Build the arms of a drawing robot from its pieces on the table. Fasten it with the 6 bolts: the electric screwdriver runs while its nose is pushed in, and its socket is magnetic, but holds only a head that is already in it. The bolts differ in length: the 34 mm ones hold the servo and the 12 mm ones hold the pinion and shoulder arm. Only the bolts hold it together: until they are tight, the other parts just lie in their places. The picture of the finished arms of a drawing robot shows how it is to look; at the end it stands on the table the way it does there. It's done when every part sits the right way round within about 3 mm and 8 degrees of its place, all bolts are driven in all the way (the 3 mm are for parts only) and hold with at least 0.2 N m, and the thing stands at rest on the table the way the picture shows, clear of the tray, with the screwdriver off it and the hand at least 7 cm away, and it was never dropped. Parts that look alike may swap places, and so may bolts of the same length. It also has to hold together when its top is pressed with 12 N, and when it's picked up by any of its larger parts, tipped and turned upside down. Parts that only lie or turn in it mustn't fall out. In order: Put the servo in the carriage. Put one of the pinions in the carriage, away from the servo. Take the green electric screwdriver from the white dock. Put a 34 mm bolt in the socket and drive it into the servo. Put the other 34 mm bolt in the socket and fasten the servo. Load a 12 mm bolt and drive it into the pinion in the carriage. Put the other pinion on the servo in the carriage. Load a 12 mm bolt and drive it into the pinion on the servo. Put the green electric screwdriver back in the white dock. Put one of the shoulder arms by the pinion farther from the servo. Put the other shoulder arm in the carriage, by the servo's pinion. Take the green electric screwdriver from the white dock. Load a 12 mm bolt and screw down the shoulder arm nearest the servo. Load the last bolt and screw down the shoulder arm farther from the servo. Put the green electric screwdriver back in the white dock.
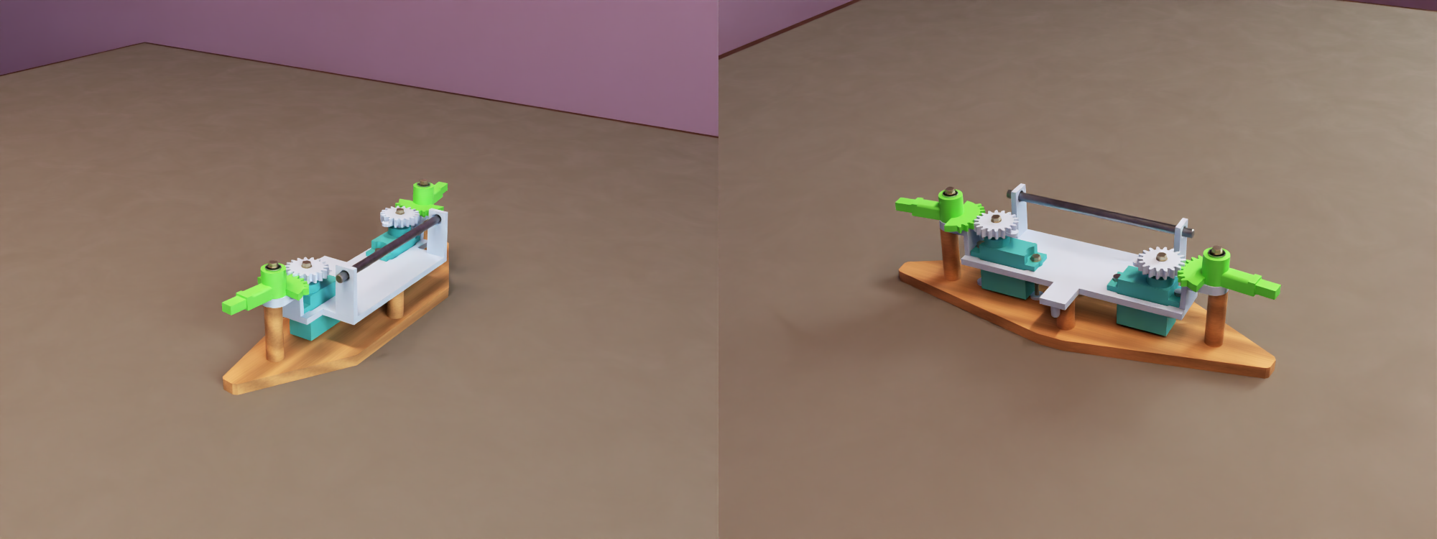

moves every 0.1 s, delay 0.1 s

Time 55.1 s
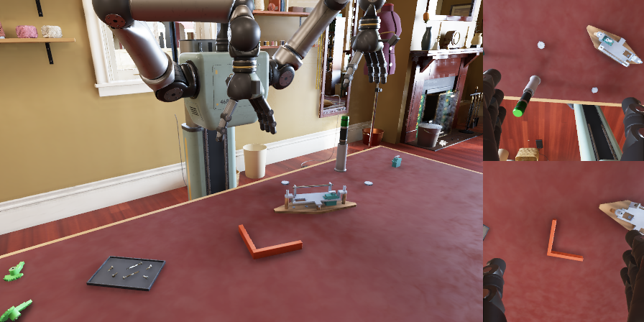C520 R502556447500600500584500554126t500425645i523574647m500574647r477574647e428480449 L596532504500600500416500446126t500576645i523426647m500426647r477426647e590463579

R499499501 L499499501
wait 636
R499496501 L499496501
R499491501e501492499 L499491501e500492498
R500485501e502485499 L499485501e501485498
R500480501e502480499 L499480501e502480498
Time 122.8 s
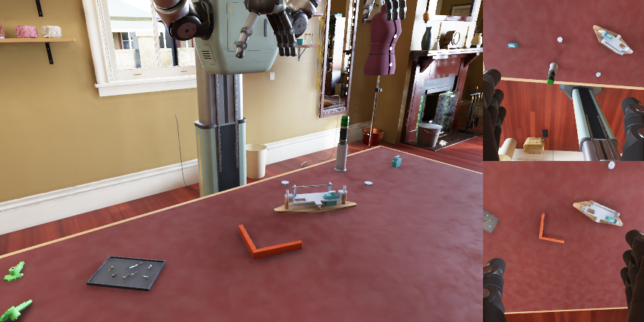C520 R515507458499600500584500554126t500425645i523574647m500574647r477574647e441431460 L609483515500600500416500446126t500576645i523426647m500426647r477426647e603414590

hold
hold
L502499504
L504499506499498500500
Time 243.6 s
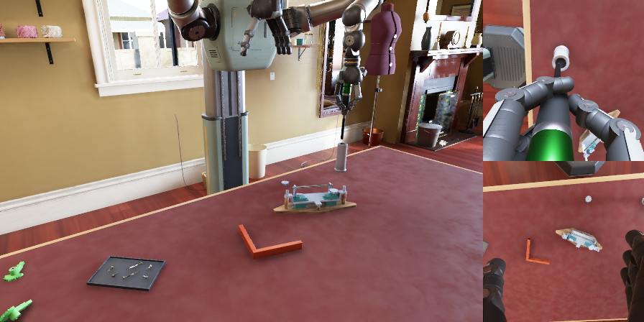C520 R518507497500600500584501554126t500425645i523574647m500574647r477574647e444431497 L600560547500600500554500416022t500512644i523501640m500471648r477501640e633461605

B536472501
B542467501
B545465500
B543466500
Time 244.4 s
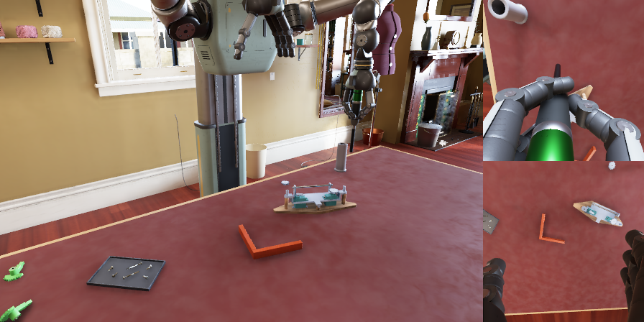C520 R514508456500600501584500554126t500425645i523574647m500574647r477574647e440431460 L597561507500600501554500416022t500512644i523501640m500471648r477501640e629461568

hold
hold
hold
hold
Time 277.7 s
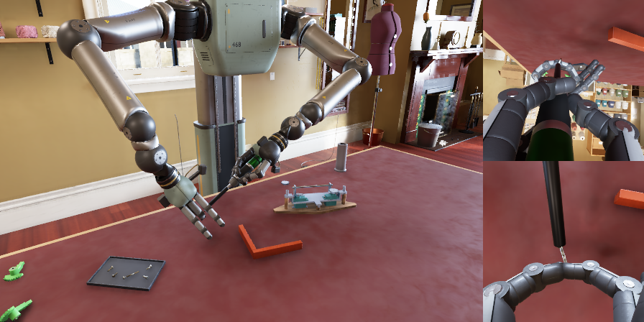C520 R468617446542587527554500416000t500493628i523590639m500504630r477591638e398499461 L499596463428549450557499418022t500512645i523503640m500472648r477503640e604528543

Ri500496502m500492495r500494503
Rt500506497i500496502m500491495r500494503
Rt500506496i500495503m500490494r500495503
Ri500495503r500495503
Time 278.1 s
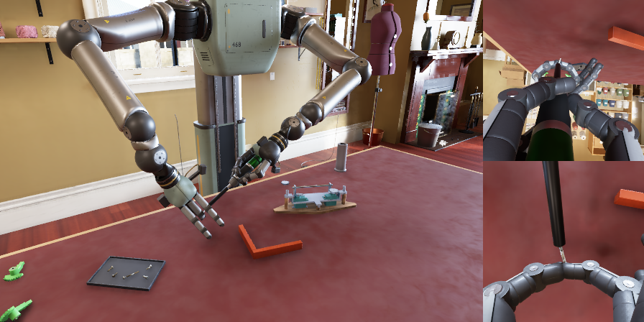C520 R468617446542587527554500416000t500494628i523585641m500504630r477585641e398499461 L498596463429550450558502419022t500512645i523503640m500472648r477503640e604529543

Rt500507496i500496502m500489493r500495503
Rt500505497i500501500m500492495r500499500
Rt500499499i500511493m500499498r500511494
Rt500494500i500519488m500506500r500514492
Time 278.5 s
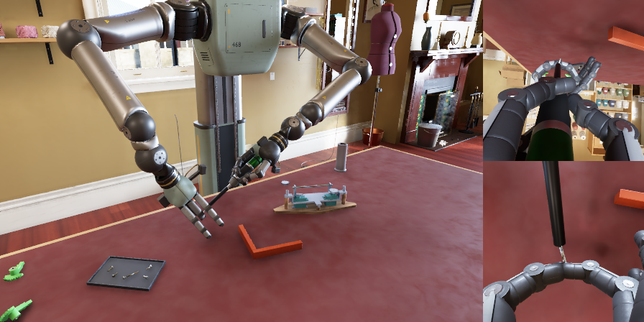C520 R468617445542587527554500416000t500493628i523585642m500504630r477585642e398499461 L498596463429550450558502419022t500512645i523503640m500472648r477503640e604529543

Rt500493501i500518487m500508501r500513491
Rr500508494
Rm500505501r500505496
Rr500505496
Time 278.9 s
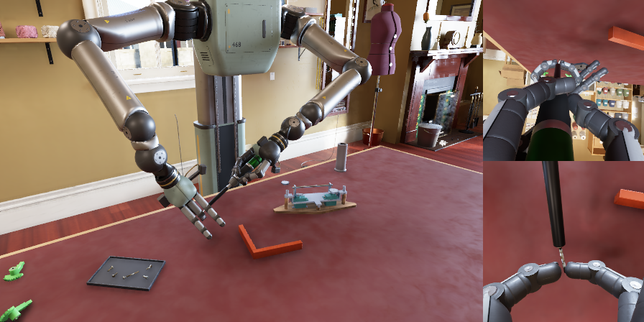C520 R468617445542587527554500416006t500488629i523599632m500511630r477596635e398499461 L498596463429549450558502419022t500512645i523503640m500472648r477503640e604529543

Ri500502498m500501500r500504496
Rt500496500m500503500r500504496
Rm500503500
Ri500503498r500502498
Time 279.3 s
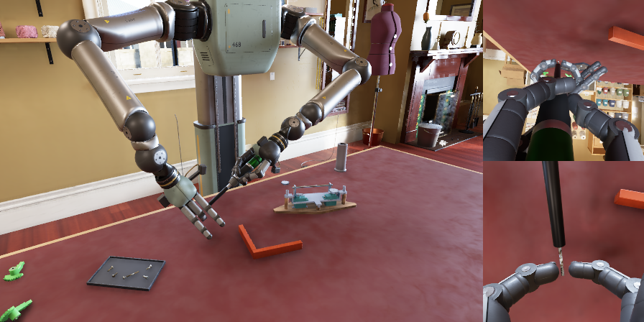C520 R468617446542587527554500416012t500485629i523598634m500514630r477599633e398499461 L498596463429549450558502419022t500512645i523503640m500472648r477503640e604529543

Ri500505496
R500498501i500504496
R499496500i500503497r500503498
R497492499
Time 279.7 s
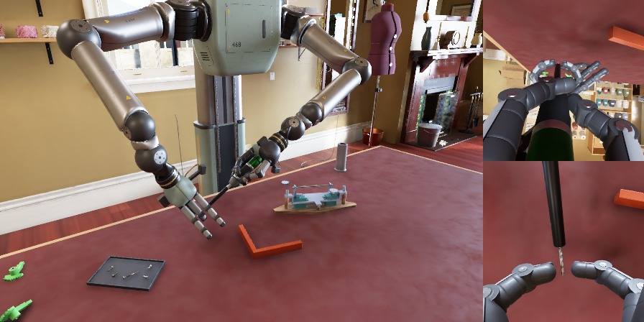C520 R468616445542587527554500416014t500483629i523600632m500515631r477598633e398498461 L498596463429549450558502419022t500512645i523503640m500472648r477503640e604529543

R495489499i500504496r500504496
R495489499r500504497
R497491499
hold
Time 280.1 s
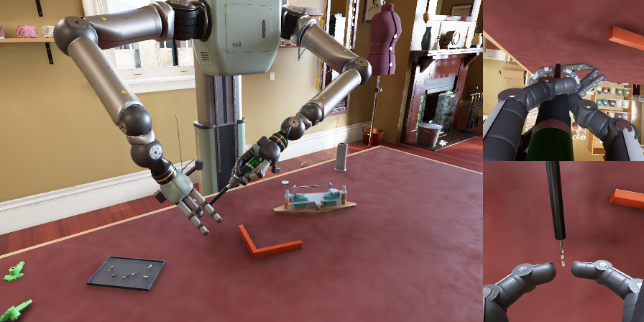C520 R466612444542587527554500416015t500483629i523600632m500515631r477602630e396496463 L498596463429549450558502419022t500512645i523503640m500472648r477503640e604529543

R500498501
hold
hold
hold
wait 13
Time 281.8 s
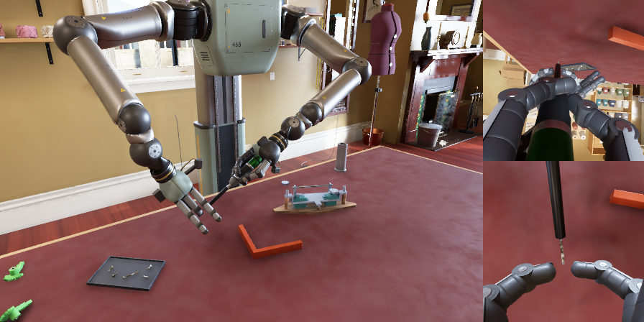C520 R466613444542587527554500416015t500483629i523600632m500515631r477602629e396496463 L498596463429549450558502419022t500512645i523503640m500472648r477503640e604529543

hold
hold
hold
hold
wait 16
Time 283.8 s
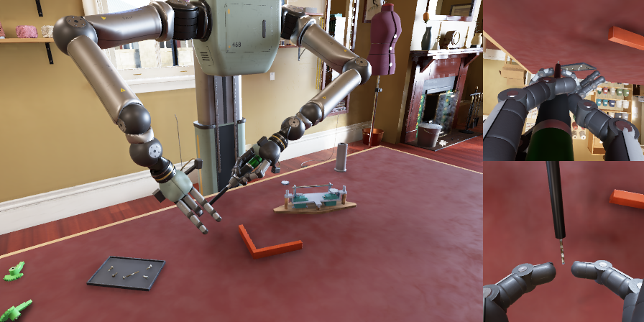C520 R466613444542587527554500416015t500483629i523600632m500515631r477602629e396496463 L498596463429549450558502419022t500512645i523503640m500472648r477503640e604529543

hold
hold
hold
hold
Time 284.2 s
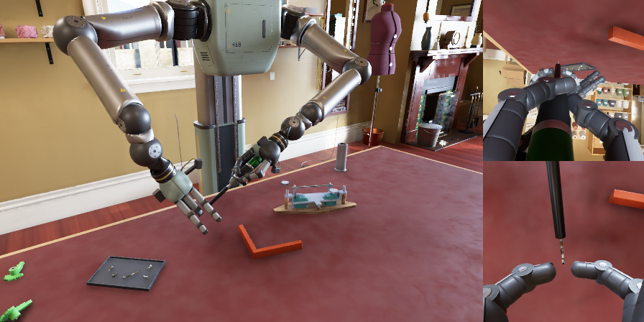C520 R466613444542587527554500416015t500483629i523600632m500515631r477602629e396496463 L498596463429549450558502419022t500512645i523503640m500472648r477503640e604529543

hold
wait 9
L501498501
L502494501501500499500
L504489502502500498500
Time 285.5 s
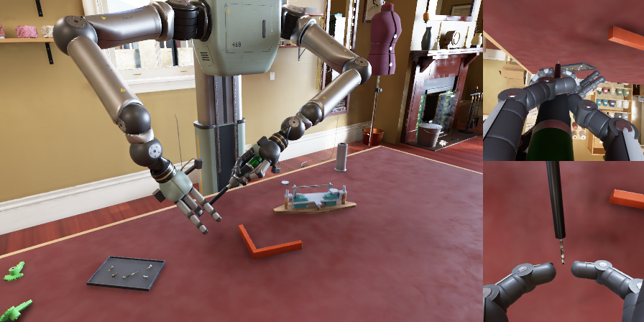C520 R466613444542587527554500416015t500483629i523600632m500515631r477602629e396496463 L498596463429550450558502419022t500512645i523503640m500472648r477503640e604528543

L508479502503500496500
L512471503504500493500
L515463503505500491500
L517460503507500489500
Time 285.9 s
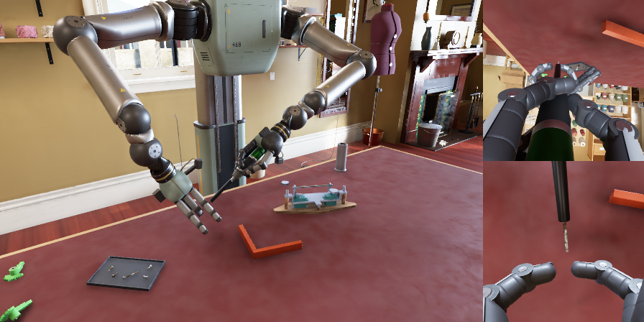C520 R466613444542587527554500416015t500483629i523600632m500515631r477602629e396496463 L503584464434559453558501419022t500512645i523503640m500472648r477503640e609518541

L520458503508501487500e508448482
L522460504509501486500
L523464504510501486500
R500498502t500499500m500501500 L524466504510501485500
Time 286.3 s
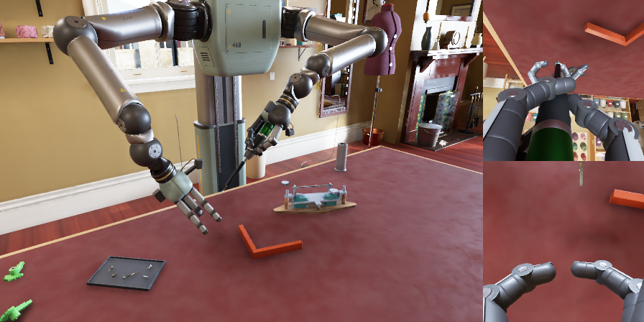C520 R466613444542587527554500416015t500483629i523600632m500515631r477602629e396497463 L512570465445574461558500418022t500512645i523503640m500472648r477503640e611496534

R500497506498499499500 L526472504511501483500
R501495512496497498500m500501500 L528477504511500482500
R503492521493494497500t500497500m500503500 L528483504511500483500
R505489530490492495500t500499500m500501500 L527489505512501483500e477465484
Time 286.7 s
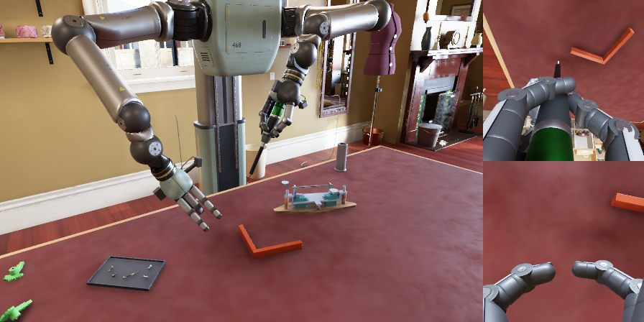C520 R467611447543587525557496418016t500482629i523600632m500516631r477602629e392495466 L523560466466590474557498418022t500512645i523503640m500472648r477503640e606478528

R510488536486490494500t500496500m500504500 L527498505512501483500
R515487540483488493500t500499500m500501500 L527505505512500483500
R522487539482487493500t500496500m500504500 L524514504510500485500
R526489537482486493500t500499500m500501500 L520520503508501488500e474495484
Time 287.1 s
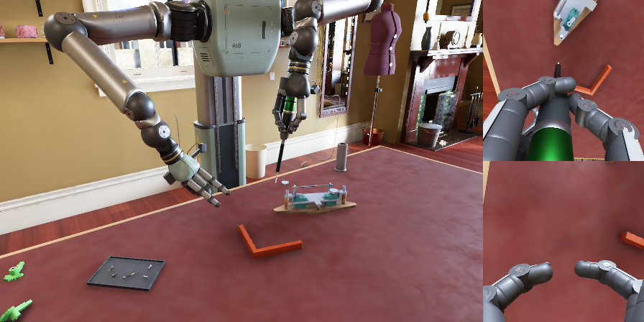C520 R472606463547587513568473432022t500480629i523600632m500519631r477602629e384493473 L535560467489599490556498417022t500512645i523503640m500472648r477503640e595469521

R531490534481486494500t500496500m500504500 L515521502506501491500
R533491531481487495500t500499500m500501500 L510517501504500494500
R537492529480486496500t500496500m500503500e517513485 L505512503
R540492525479486496500t500499500m500501500 L502506503
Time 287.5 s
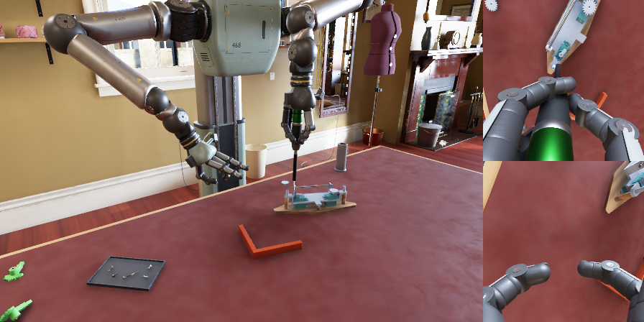C520 R486603476553585499577452458027t500477629i523600632m500522631r477602629e388496470 L541569468501600498555498416022t500512645i523503640m500472648r477503640e589470518

R543492522480487497500t500496501m500503500
R543494520481488498500t500499501m500501500
R545495517480489499500t500496500m500503500e542533480 L499498501
R545496515481489500500t500499500m500500499
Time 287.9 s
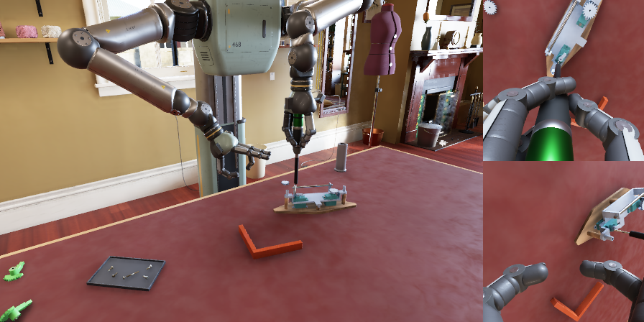C520 R505600484557581485580441490032t500475629i523600632m500524631r477602629e403509461 L541570468501600498555498416022t500512645i523503640m500472648r477503640e589470517

R546497512482490500500t500496500m500503500 L500499501
R547497510483491500500t500499500m500501500e551534491
R547497508483491501500t500496500m500504500
R547497505483491501500t500499500m500501500
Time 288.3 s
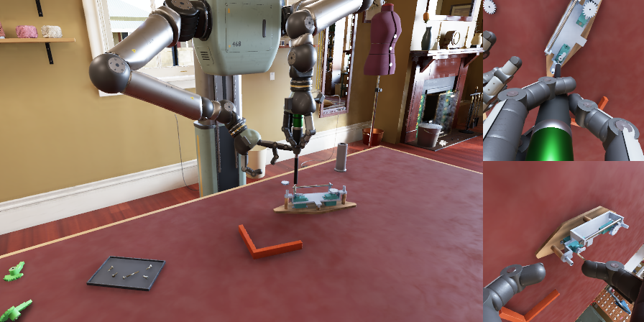C520 R525599487559576473581443517036t500472629i523600632m500526631r477602629e425523457 L541571468501600498555498416022t500512645i523503640m500472648r477503640e589471517

R545497504484492502500t500496500m500504500e557517496
R544497503484492502500t500494502m500506502
R546497502484493502500t500490507m500509507
R546498501486494503500t500489511m500511511
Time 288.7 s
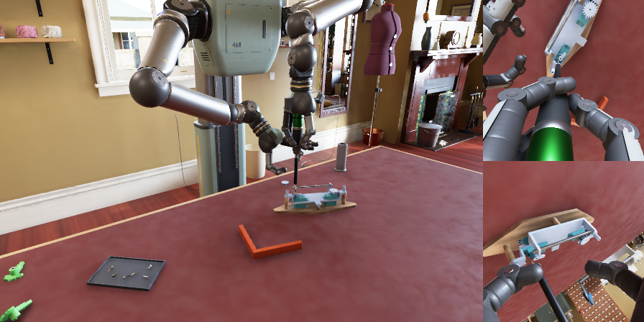C520 R545598488561570463579453540046t500468630i523600632m500531632r477602629e450529455 L541571468501600498555498416022t500512645i523503640m500472648r477503640e589471517

R546499498486494503500t500490513m500509513
R545500496487494503500t500492510m500508509
R544501494488495503500
R540503494490496503500
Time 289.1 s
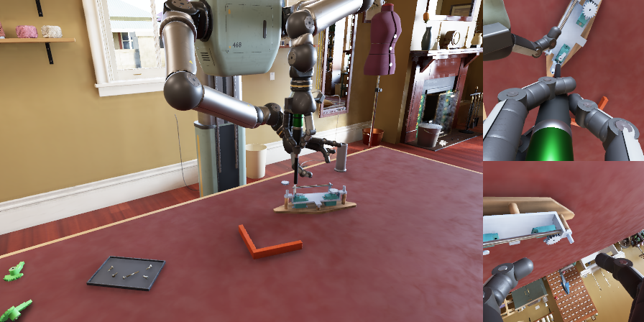C520 R565598485561565455576467555072t500455644i523600632m500544646r477602629e466533459 L541571468501600498555498416022t500512645i523503640m500472648r477503640e589471517

R531505495492497502500
R522507496494497501500t500501499
R512507498t500500499
R504506500499499500500
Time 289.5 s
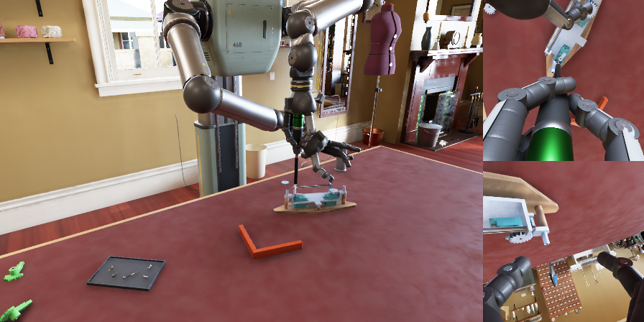C520 R578601482561561450575475562074t500454645i523600632m500545647r477602629e474534463 L541571468501600498555498416022t500512645i523503640m500472648r477503640e589471517

hold
hold
hold
R500500501
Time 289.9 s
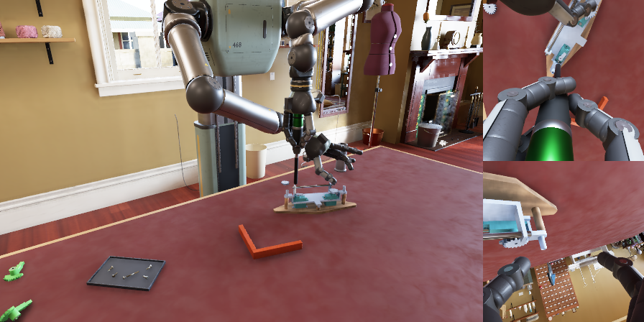C520 R578602482561561450574476562074t500454645i523600632m500545647r477602629e474534463 L541571468501600498555498416022t500512645i523503640m500472648r477503640e589471517

hold
hold
hold
hold
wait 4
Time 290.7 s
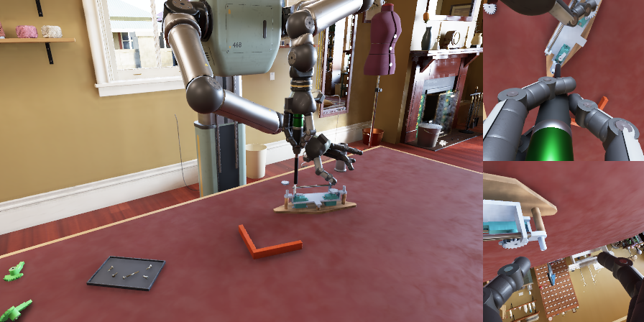C520 R578602482561561450574476562074t500454645i523600632m500545647r477602629e474534463 L541571468501600498555498416022t500512645i523503640m500472648r477503640e589471517

hold
hold
hold
hold
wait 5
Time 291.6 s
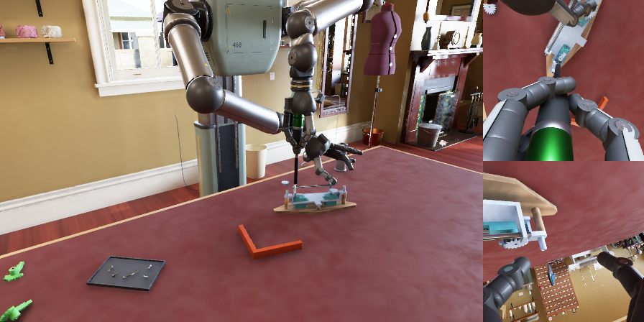C520 R578602482561561450574476562074t500454645i523600632m500545647r477602629e474534463 L541571468501600498555498416022t500512645i523503640m500472648r477503640e589471517

hold
hold
hold
hold
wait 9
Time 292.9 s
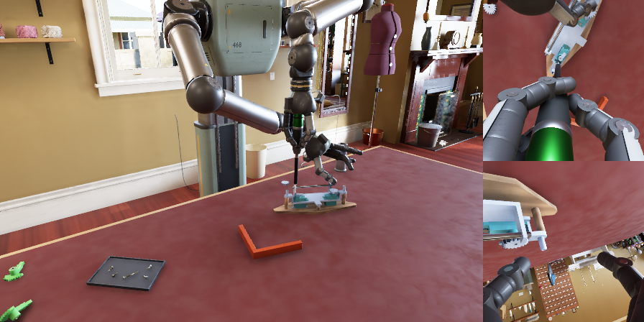C520 R578602482561561450574476562074t500454645i523600632m500545647r477602629e474534463 L541571468501600498555498416022t500512645i523503640m500472648r477503640e589471517

hold
hold
hold
hold
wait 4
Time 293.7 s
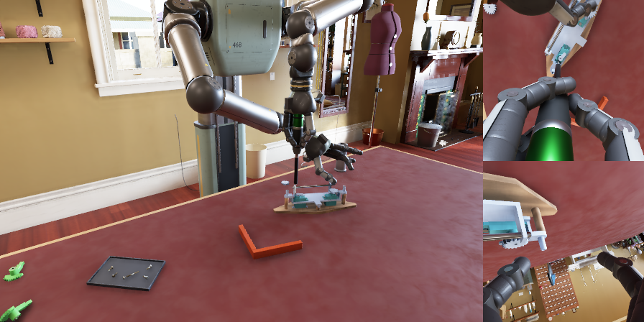C520 R578602482561561450574476562074t500454645i523600632m500545647r477602629e474534463 L541571468501600498555498416022t500512645i523503640m500472648r477503640e589471517

hold
hold
hold
hold
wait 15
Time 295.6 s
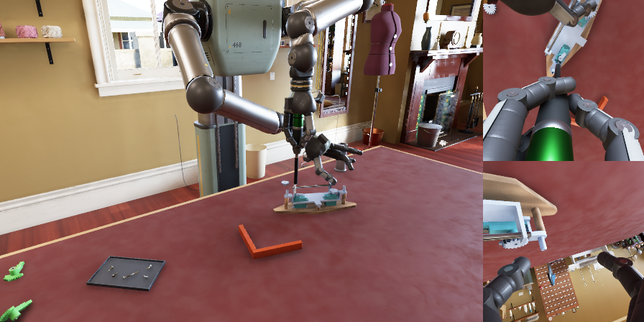C520 R578602482561561450574476562074t500454645i523600632m500545647r477602629e474534463 L541571468501600498555498416022t500512645i523503640m500472648r477503640e589471517

hold
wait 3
L500499501
L499501501
L498504501
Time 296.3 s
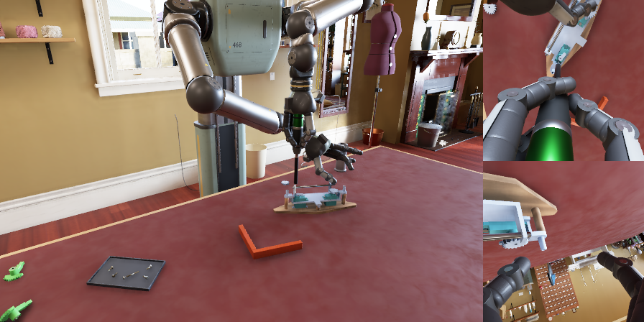C520 R578602482561561450574476562074t500454645i523600632m500545647r477602629e474534463 L541571468501600498555498416022t500512645i523503640m500472648r477503640e589471517

L498506501
L498505501500500501500
L499503501
L500501501
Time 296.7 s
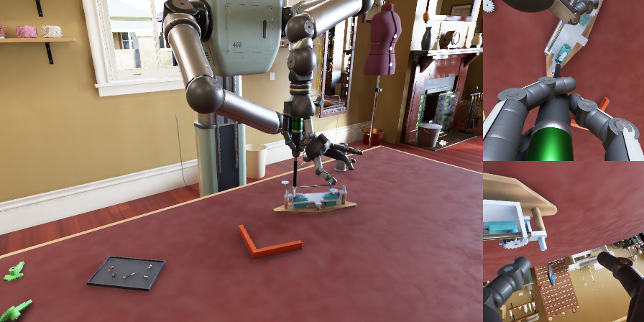C520 R578602482561561450574476562074t500454645i523600632m500545647r477602629e474534463 L540574468500600498555498416022t500512645i523503640m500472648r477503640e589473517

hold
hold
hold
hold
hold
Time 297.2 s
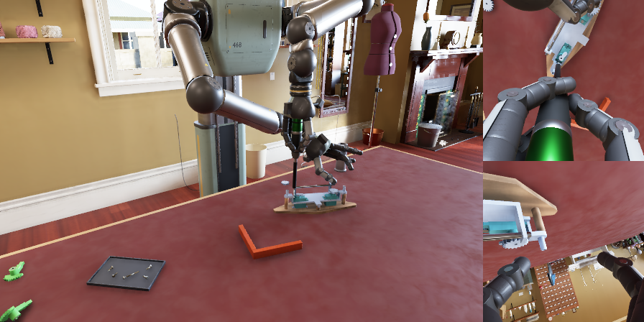C520 R578602482561561450574476562074t500454645i523600632m500545647r477602629e474534463 L540574468500600498555498416022t500512645i523503640m500472648r477503640e589473517

hold
hold
hold
hold
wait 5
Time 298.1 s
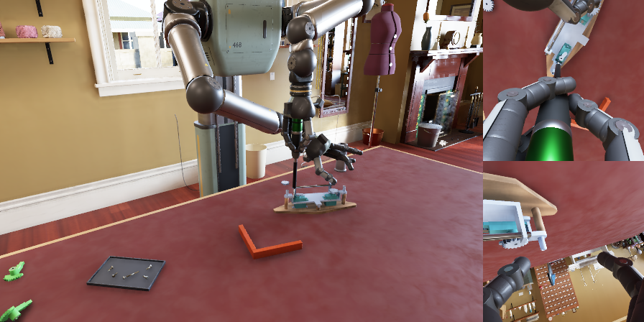C520 R578602482561561450574476562074t500454645i523600632m500545647r477602629e474534463 L540574468500600498555498416022t500512645i523503640m500472648r477503640e589473517

hold
hold
hold
hold
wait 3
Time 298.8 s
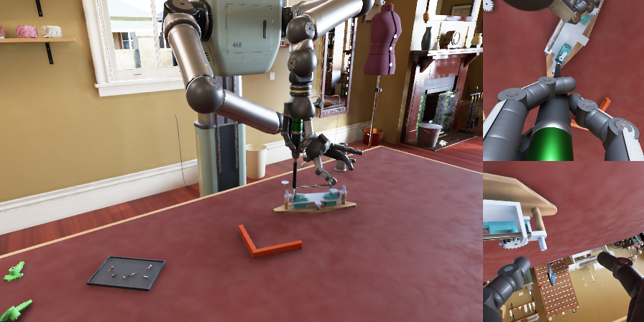C520 R578602482561561450574476562074t500454645i523600632m500545647r477602629e474534463 L540574468500600498555498416022t500512645i523503640m500472648r477503640e589473517

hold
hold
hold
hold
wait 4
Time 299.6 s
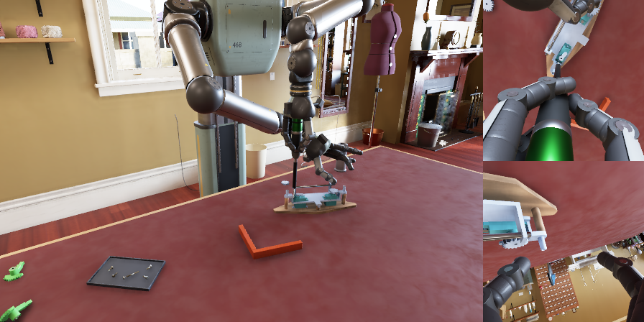C520 R578602482561561450574476562074t500454645i523600632m500545647r477602629e474534463 L540574468500600498555498416022t500512645i523503640m500472648r477503640e589473517

hold
hold
hold
hold
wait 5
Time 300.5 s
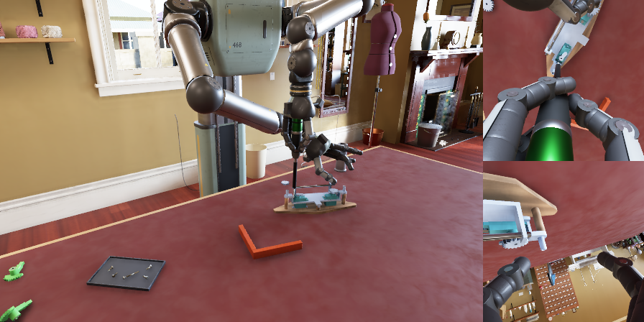C520 R578602482561561450574476562074t500454645i523600632m500545647r477602629e474534463 L540574468500600498555498416022t500512645i523503640m500472648r477503640e589473517

hold
hold
hold
hold
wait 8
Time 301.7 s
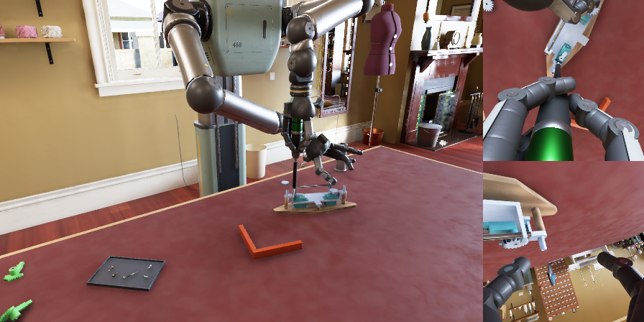C520 R578602482561561450574476562074t500454645i523600632m500545647r477602629e474534463 L540574468500600498555498416022t500512645i523503640m500472648r477503640e589473517

hold
hold
hold
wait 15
L499499501
